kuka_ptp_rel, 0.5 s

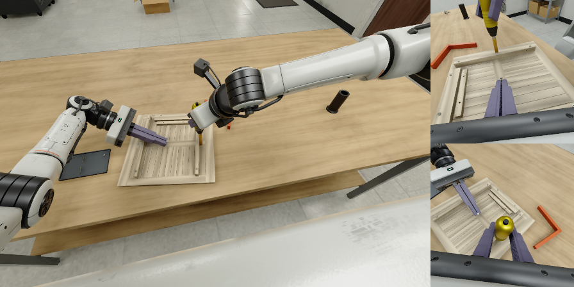R joints 94 35 -108 116 -129 55 -113, 516 -40 139, 53 31 -79, 50 -87 0, 32. L joints 53 12 -27 31 -97 95 -105, 541 90 28, -22 -79 -57, -96 26 0, 2. Torso joints 345. Base. Head -12 55. Camera 140 -15 543, 56 -12 -82, -21 -98 0

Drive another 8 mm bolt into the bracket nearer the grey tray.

R: PTP_REL {A1 3.26, A2 0.65, A3 1.70, A4 1.14, A5 4.67, A6 1.53, A7 -1.83}
R: GRIP(0.0)
L: PTP_REL {A1 -0.74, A2 0.43, A3 0.14, A4 1.70, A5 0.08, A6 -0.11, A7 0.89}
L: GRIP(0.0)
